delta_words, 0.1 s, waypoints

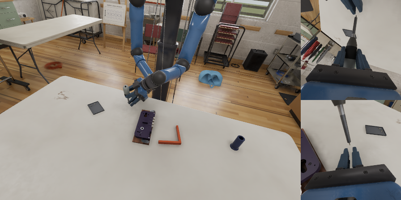R -80 673 761, -69 48 -54, -70 -25 67, 14. L -90 534 694, -75 64 15, 15 39 -91, 34. Base. Camera 724, 5 64 77, 100 -8 0

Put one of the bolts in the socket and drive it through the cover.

R right 4 up 5 away 6 ccw 1 close 4 L right 4 up 9 near 3 cw 1 close 10 B500500500
